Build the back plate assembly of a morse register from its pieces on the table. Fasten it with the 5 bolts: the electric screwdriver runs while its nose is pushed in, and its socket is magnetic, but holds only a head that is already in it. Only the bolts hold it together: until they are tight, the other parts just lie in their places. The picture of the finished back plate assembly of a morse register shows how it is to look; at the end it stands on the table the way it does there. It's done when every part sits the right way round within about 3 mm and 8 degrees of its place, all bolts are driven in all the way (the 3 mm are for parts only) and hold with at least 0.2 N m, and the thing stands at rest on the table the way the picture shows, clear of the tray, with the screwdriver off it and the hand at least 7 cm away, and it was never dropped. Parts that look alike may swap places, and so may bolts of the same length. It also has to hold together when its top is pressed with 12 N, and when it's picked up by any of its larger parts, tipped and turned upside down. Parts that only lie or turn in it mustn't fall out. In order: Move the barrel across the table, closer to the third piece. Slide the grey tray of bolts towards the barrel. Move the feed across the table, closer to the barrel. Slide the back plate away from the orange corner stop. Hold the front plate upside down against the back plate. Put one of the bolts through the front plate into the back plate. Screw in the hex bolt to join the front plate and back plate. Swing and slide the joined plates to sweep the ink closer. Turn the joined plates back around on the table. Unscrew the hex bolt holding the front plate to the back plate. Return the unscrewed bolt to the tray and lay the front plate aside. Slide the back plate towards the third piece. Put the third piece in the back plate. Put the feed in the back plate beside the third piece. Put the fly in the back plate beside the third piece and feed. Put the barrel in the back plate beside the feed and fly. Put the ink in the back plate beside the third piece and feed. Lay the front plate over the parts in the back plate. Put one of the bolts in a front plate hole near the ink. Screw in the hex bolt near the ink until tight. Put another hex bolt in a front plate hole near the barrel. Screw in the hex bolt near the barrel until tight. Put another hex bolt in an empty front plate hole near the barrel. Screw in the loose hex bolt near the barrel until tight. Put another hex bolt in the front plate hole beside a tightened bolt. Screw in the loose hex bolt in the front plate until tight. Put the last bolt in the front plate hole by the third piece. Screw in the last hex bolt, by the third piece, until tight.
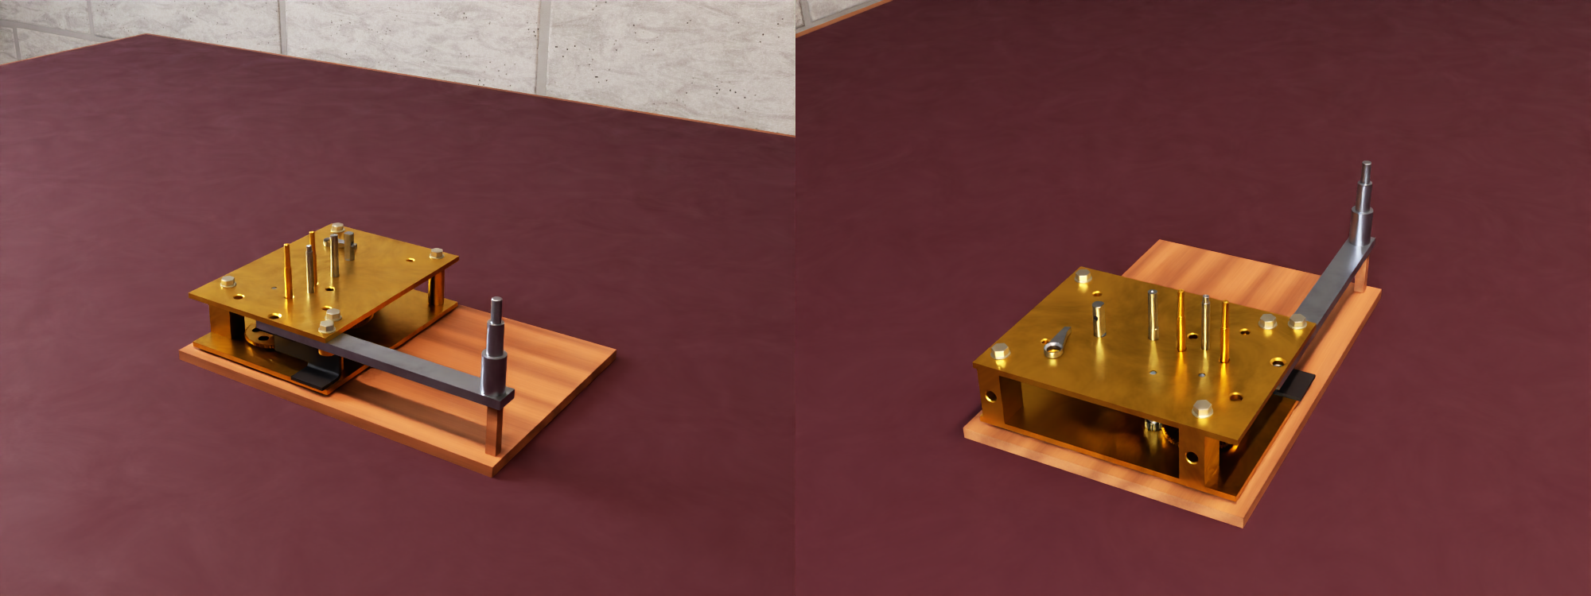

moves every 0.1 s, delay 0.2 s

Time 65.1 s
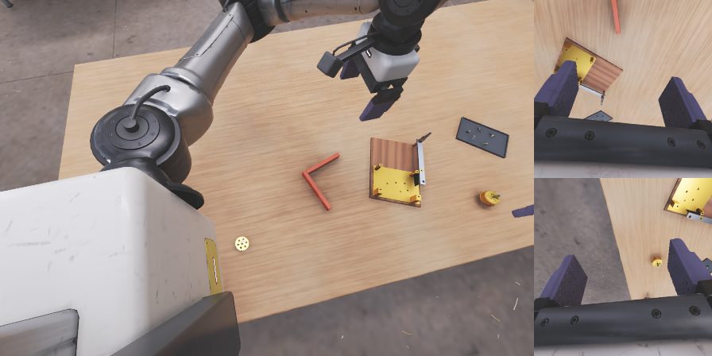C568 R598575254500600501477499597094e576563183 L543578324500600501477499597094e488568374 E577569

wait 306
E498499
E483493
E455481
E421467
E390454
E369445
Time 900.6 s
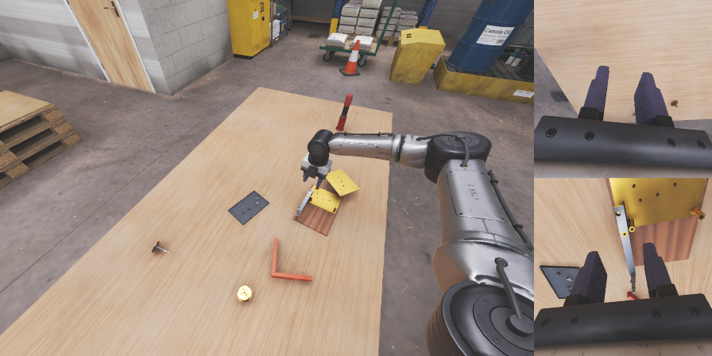C547 R552650380501600500582500443044e610577329 L403610236500600500568500573032e386553157 E455547

E675476
E681475
E682475
E678476
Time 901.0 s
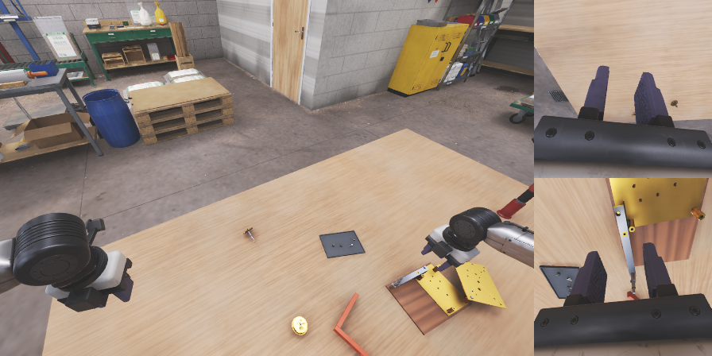C541 R635652311500600500528500404044e648579236 L428612293500600500599500514032e366555242 E494542

E670477
E658478
E642480
E622483
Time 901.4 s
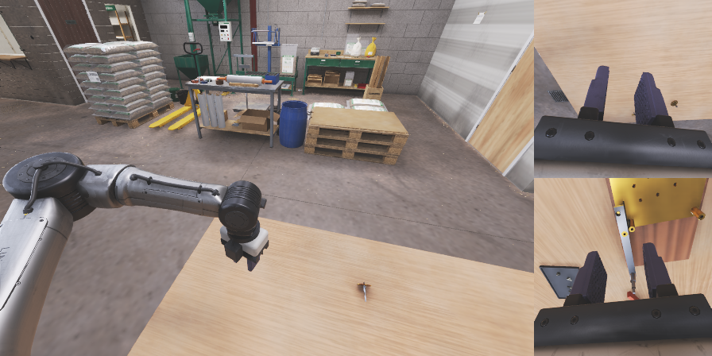C535 R655654191500600499453500412044e611582127 L494614322500600500581500441032e413557329 E538536

E600487
E574490
E547494
hold
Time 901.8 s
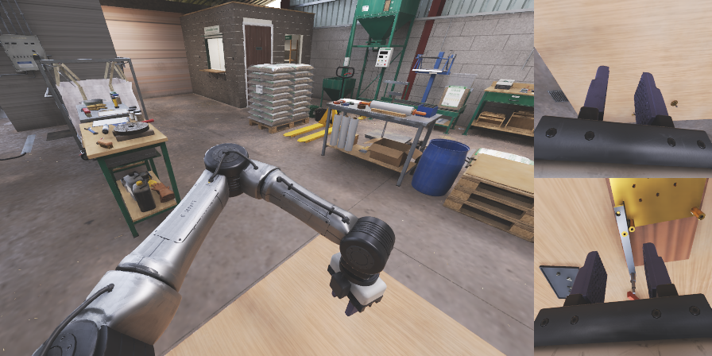C531 R611656112500600500413500450044e540583082 L545616309500600500536500407032e482559358 E571531

hold
hold
hold
hold
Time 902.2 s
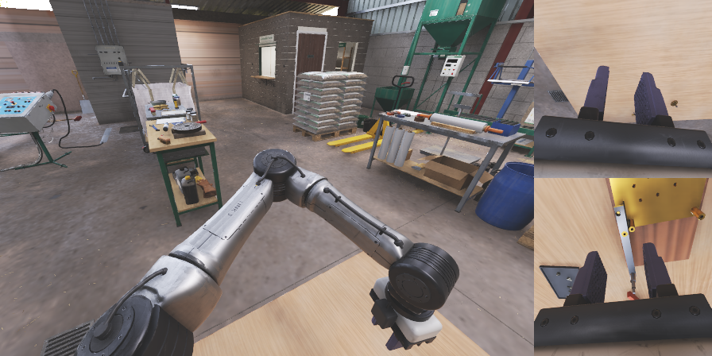C530 R592657095500600500406500465044e517584077 L558617300500600500521500402032e503560358 E580530

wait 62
E496500
E482502
E461505
E436509
E411513
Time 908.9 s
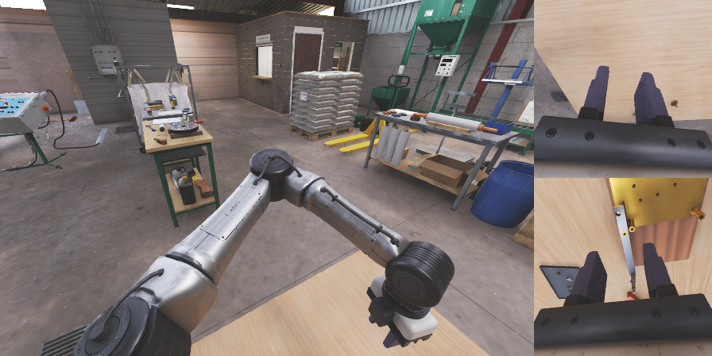C530 R596657098500600500408500462044e522584077 L556617302500600500524500403032e498560358 E578530

E387516
E366519
E348521
E335523
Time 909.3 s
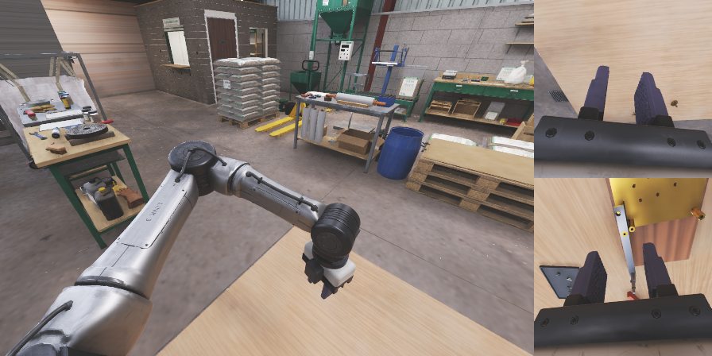C533 R637655145500600499429500430044e576583098 L523615318500600500559500419032e448558349 E556533

E325524
E320525
E319525
E323524
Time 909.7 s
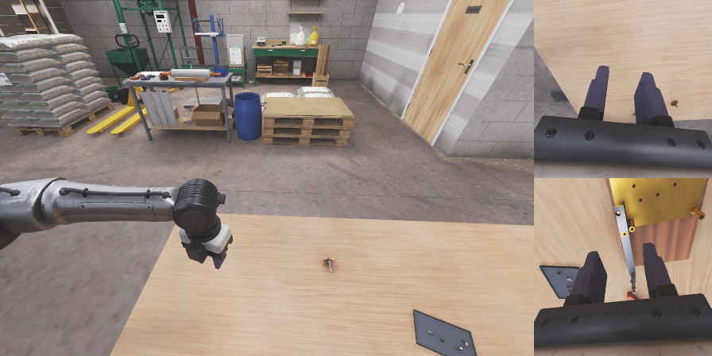C539 R656653256500600499492500400044e641580180 L456613313500600500597500477032e380556288 E515539

E332523
E344522
E360520
E380517
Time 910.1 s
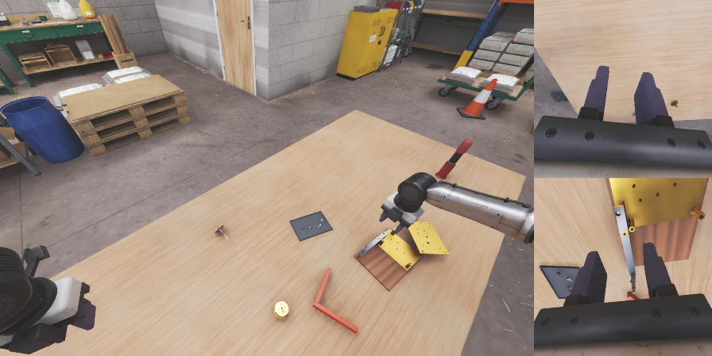C545 R593651358501600500562500422044e634578292 L409611262500600500586500550032e370554191 E472545

E403513
E429510
E456506
hold
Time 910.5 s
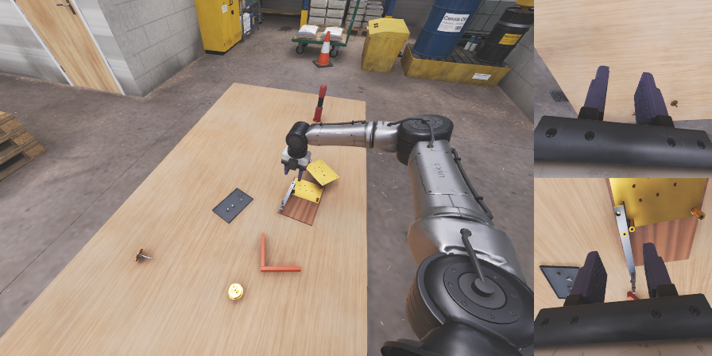C549 R518649389501600500593500462044e585576352 L404609215500600500551500586032e405552135 E442549

hold
hold
hold
hold
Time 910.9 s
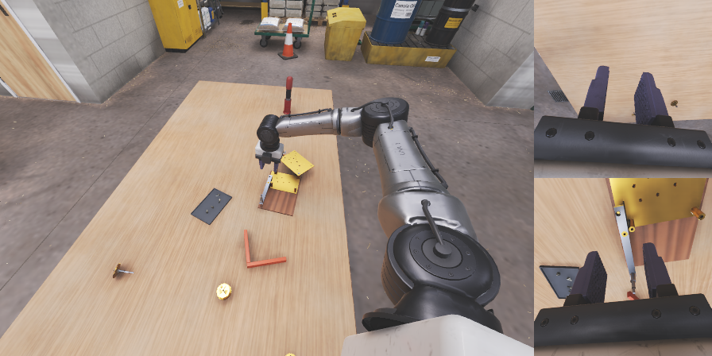C550 R500649390501600500596500473044e571576361 L406609205500600500541500591032e416552125 E436550

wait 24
R501501500
R501502499
hold
hold
hold
hold
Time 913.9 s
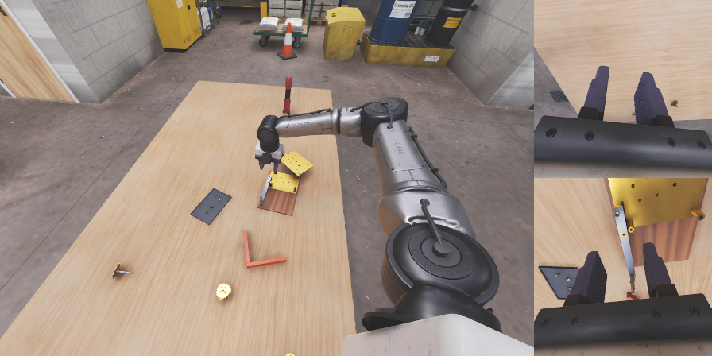C550 R500649390501600500596500473044e571576361 L406609205500600500541500591032e416552125 E436550

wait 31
R499502498500499500482
R497507492
R496514484
R495520478
R495521478
R495519483
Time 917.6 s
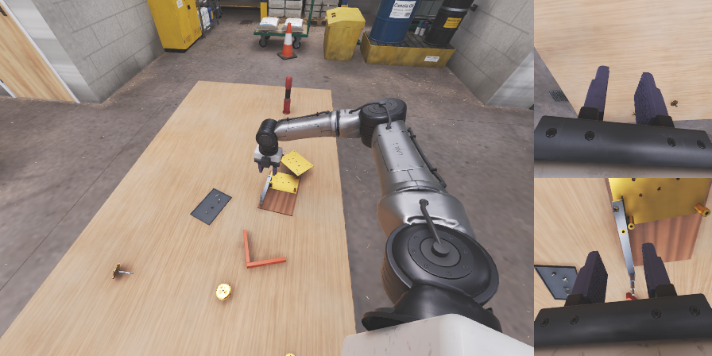C550 R499652386501600500597499474038e570577361 L406609205500600500541500591032e416552125 E436550

R496517489
R499516495
R500516498
R500516500e493502501
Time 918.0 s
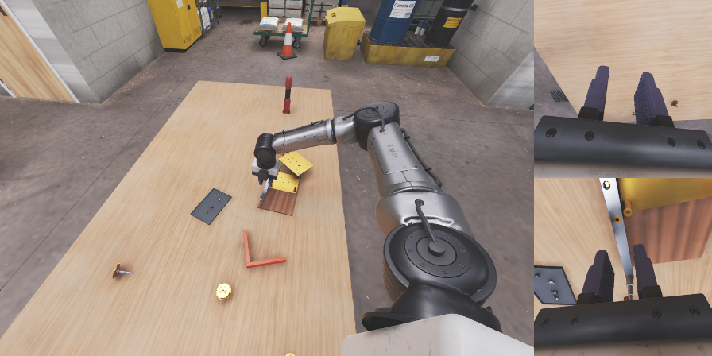C550 R497661379501600500597499474026e568579361 L406609205500600500541500591032e416552125 E436550

R500515500
R499514500
R500512500
R500506499
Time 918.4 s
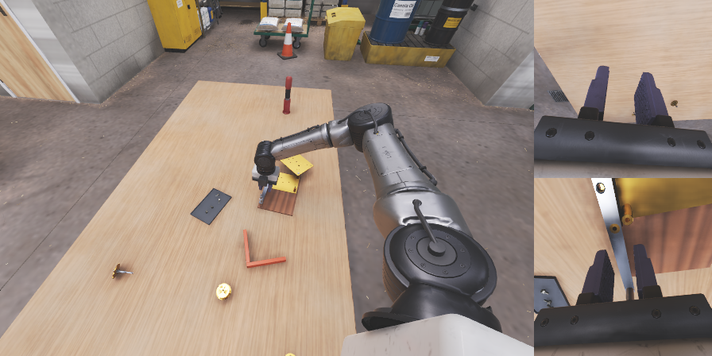C550 R497668379500600500597500474026e565581361 L406609205500600500541500591032e416552125 E436550

hold
hold
R500500501499500500474
hold
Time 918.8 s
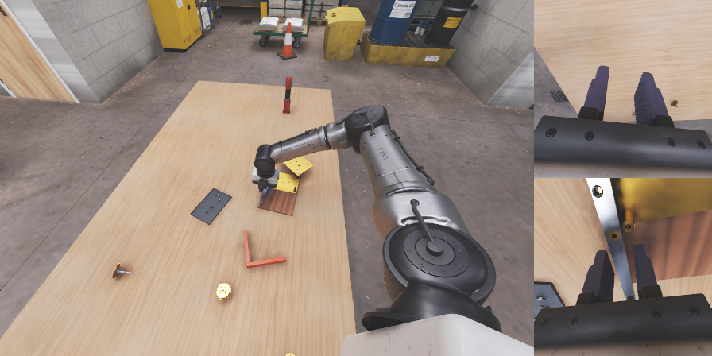C550 R497671378501600500597500474026e564582361 L406609205500600500541500591032e416552125 E436550

R500500500
hold
hold
hold
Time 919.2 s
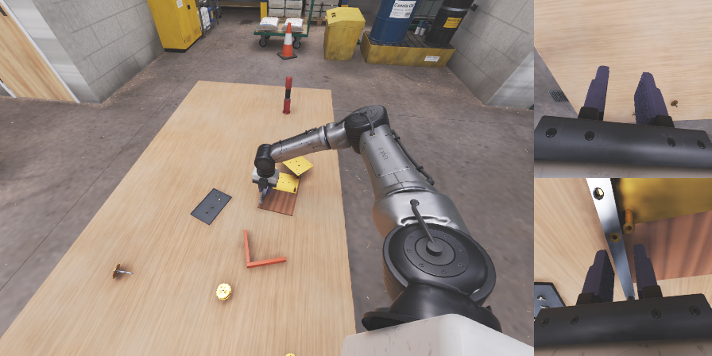C550 R497671379501600499597499474026e564582361 L406609205500600500541500591032e416552125 E436550

hold
hold
hold
hold
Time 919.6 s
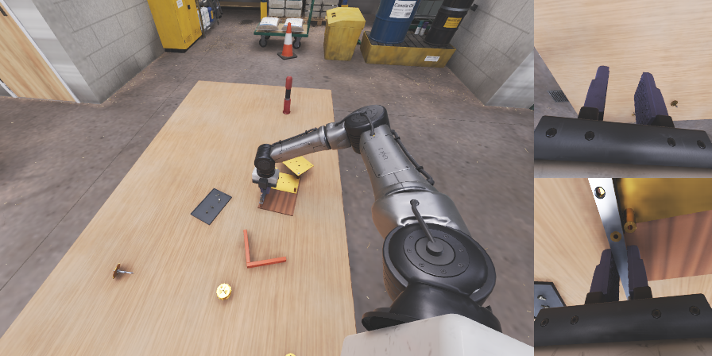C550 R497671378500600499597499474014e564582361 L406609205500600500541500591032e416552125 E436550

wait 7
R500500500
R495500502501505500500
R489500504501510500500
R483500506500515500500 L499500500
R481499507500517500500
R482499508500516501500
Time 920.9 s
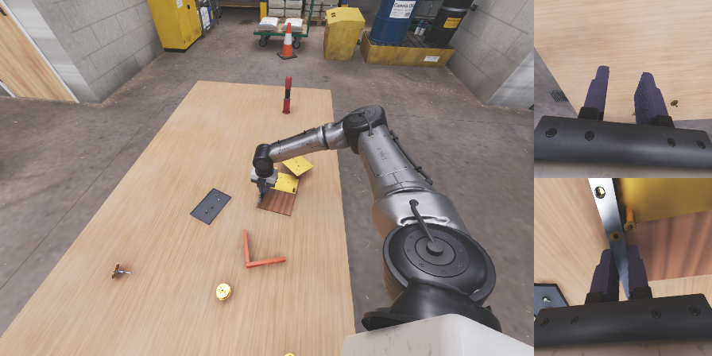C550 R495671379501600500595499469014e562583361 L406609205500600500541500591032e416552125 E436550

R483499508500515501500
R482499510500515500500
R482499512500515500500
R484499515501514501500
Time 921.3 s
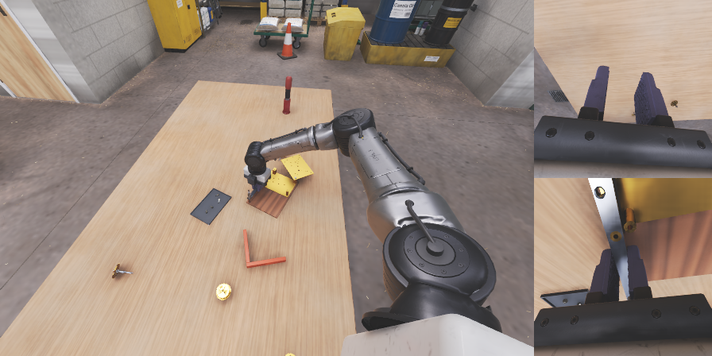C550 R488671382501600499585499448014e556585362 L406609205500600500541500591032e416552125 E436550

R486499517501514501500
R488499519501514500500
R488499520500514500500
R491499520501513500500
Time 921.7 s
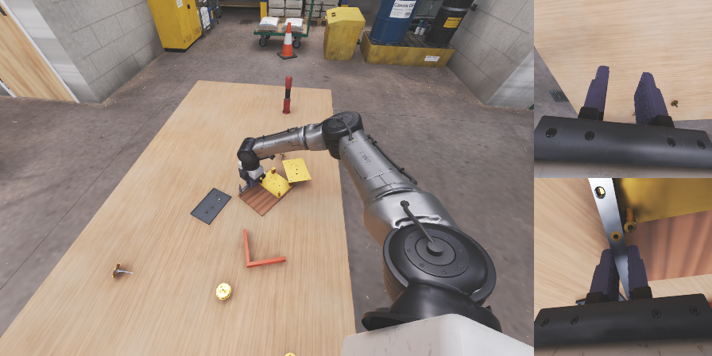C550 R482671388501600499571499430014e549587361 L406609205500600500541500591032e416552125 E436550

R494499521501513500500e485501499
R497499522501514500500
R499499522501514500500
R502499521501513500500
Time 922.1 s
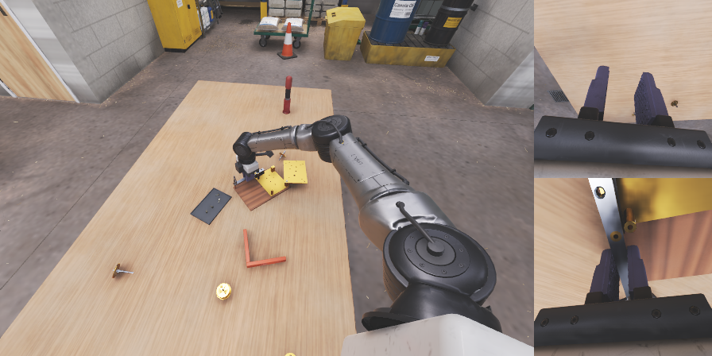C550 R478670396500600499556499417014e542589361 L406609205500600500541500591032e416552125 E436550

R504499521501513500500
R508500520501514500500
R512500519501514500500
R515500516500514500500
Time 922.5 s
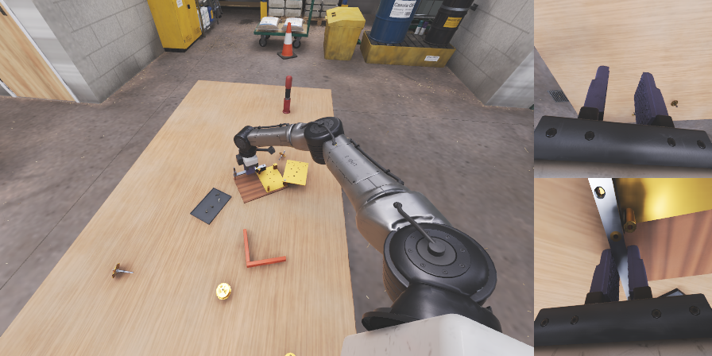C550 R479670404500600499538499407014e537590360 L406608205500600500541500591032e416552125 E436550

R517500513500513500500
R520500510500512499500
R521500509500512499500
R523500507500512499500
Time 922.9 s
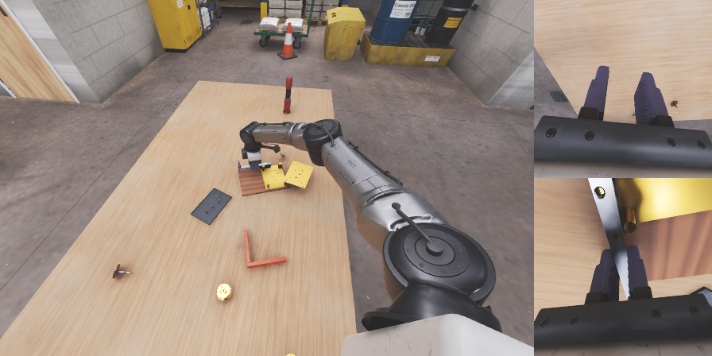C550 R484670412499600499519499402014e537591359 L406608205500600500541500591032e416552125 E436550

R524500505500511499500
R525500503500510499500
R524500501500510499500
R525500500500510499500e519492502
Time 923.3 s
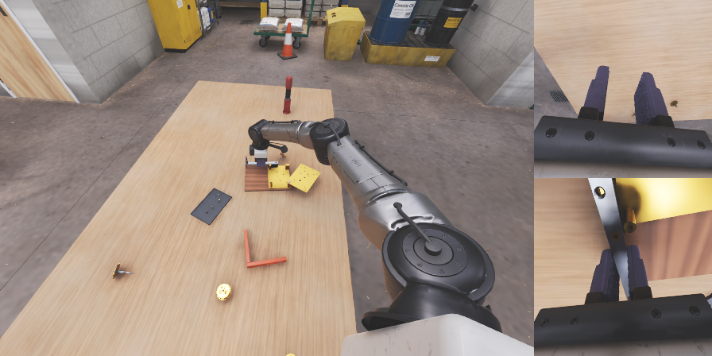C550 R492670415499600499501499400014e543591360 L406608205500600500541500591032e416552125 E436550

R525500498500509499500
R525501497499509499500
R524501495499509499500
R524500493499509499500
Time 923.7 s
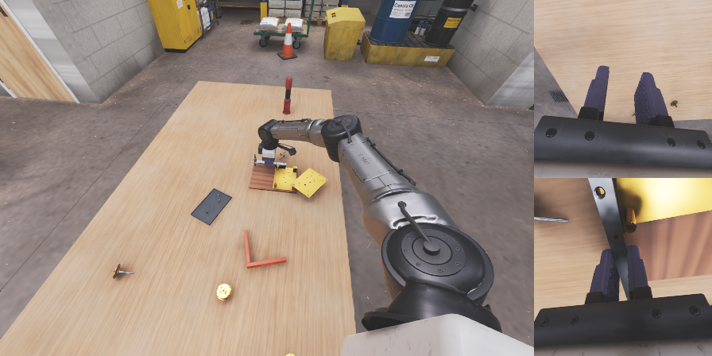C550 R501671416499600500486500401014e551589361 L406609205500600500541500591032e416552125 E436550

R524501493499509499500
R523500493499509499500
R523500492499509500500
R523500490499509500500
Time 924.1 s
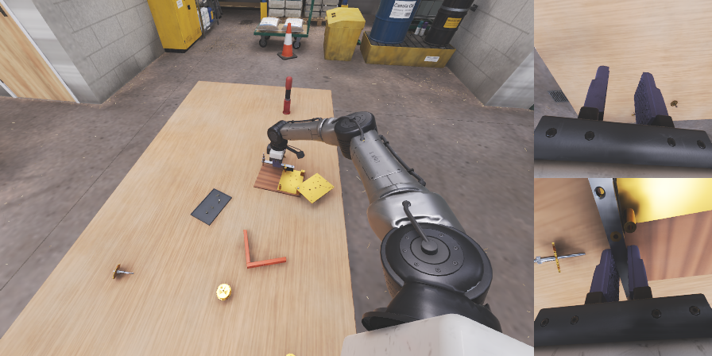C550 R510671414499600500472500404014e559587361 L406609205500600500541500591032e416552125 E436550

R522501489499510499500
R521501488499510499500
R520501487499509499500
R521501486499509500500
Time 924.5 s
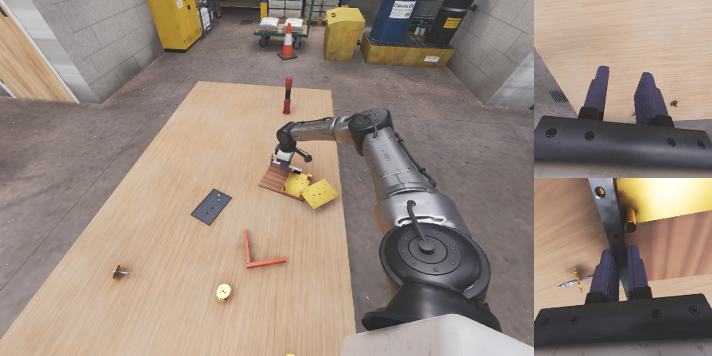C550 R519671412499600500458500409014e568584360 L406609205500600500541500591032e416552125 E436550

R521500485499509500500
R521500485499510500500
R521500484499510499500
R519500484499509499500
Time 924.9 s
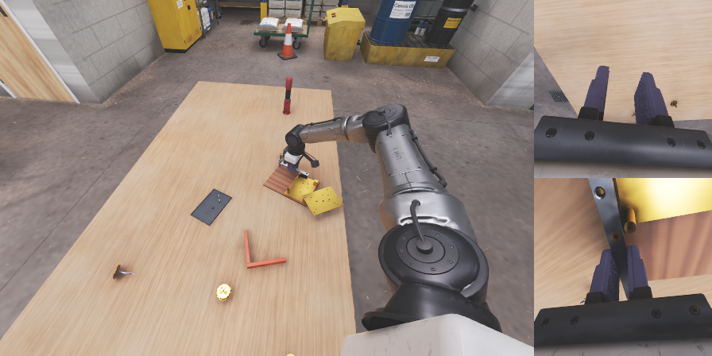C550 R527671408499600501445500416014e576580359 L406609205500600500541500591032e416552125 E436550

R518500484498509499500
R518501484498509499500
R518500484499510500500
R518500483499509500500
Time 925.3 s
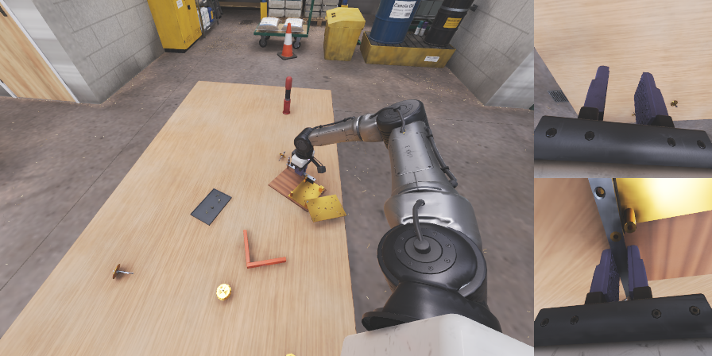C550 R535671402499600501433500426014e583576357 L406609205500600500541500591032e416552125 E436550

R517501482498509499500
R516501482498509499500
R513500485499507500500
R508500489499504500500
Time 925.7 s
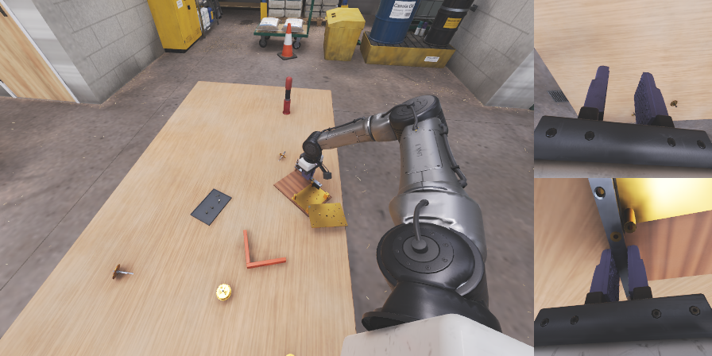C550 R542671397499600501423500437014e589572355 L406609205500600500541500591032e416552125 E436550

hold
hold
hold
hold
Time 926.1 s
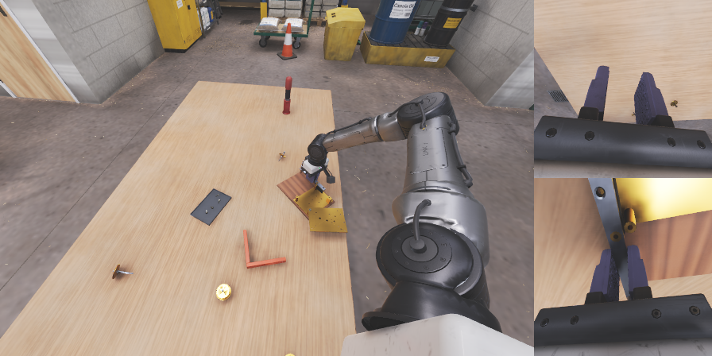C550 R546671394499600501418499443014e592570354 L406609205500600500541500591032e416552125 E436550

hold
R500500497499499499514
R500500497499499499512
hold
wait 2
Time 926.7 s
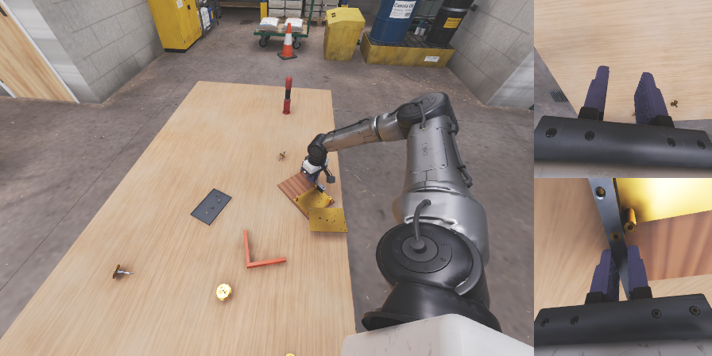C550 R546671394499600501418500443014e592570354 L406609205500600500541500591032e416552125 E436550

hold
R500498499
R500490499e508498496
R500482499 Le501499500
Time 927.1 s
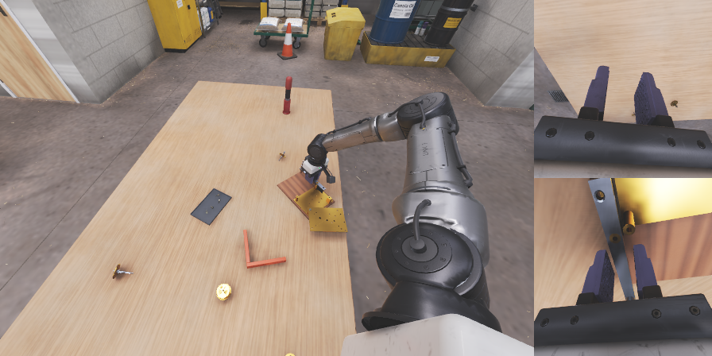C550 R546671393499600500418499442026e592570354 L406609205500600500541500591032e416552125 E436550

R501478499
R502477497500500500518
R505478492e516491490
R509478487
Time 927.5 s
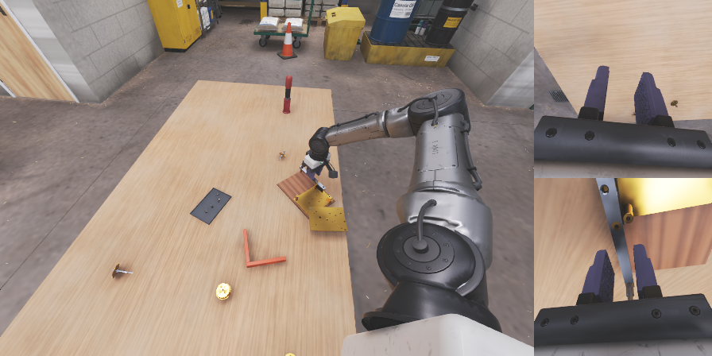C550 R546662393500600500418500442026e595567352 L406608205500600500541500591032e416551125 E436550

R513478481
R514479479
R512484483e518489486
R508490488
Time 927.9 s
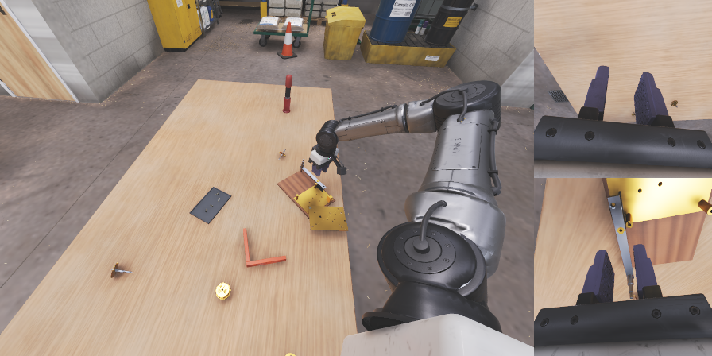C550 R550651386500600500418500442026e603560347 L406607205500600500541500591032e416550125 E436550

R503496494
hold
hold
hold
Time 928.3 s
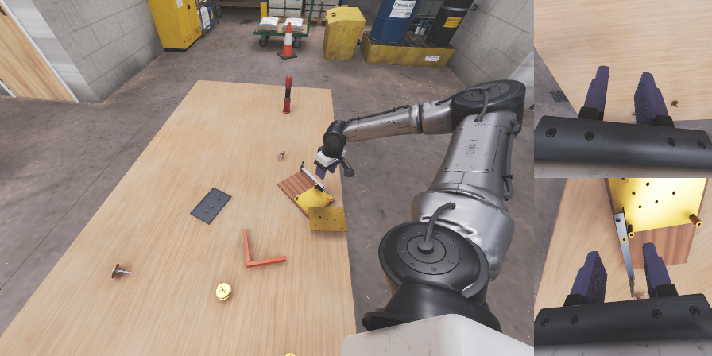C550 R553649382500600500418500442044e608557342 L406608205500600500541500591032e416551125 E436550

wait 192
B498499500
B488496500
B474492500
L504502499500500499500 B463488501
